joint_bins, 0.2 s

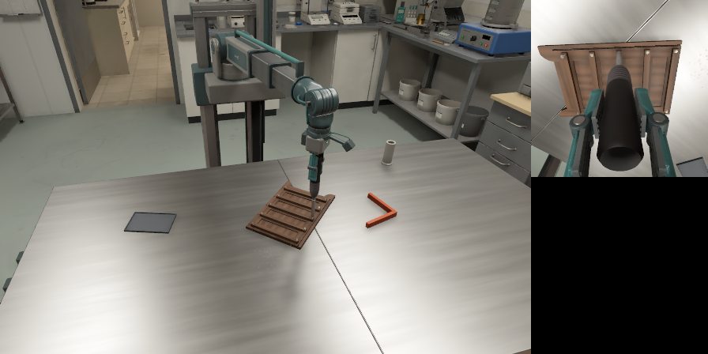R joints -9 91 141 141 1 -91 -37, 780 122 203, -1 1 -100, 73 -69 -1, 31. Torso joints 689. Base. Camera 1616 -243 773, -81 20 -55, 24 97 0

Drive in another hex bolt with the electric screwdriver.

128 128 128 128 128 128 128 0 128 128 128 128
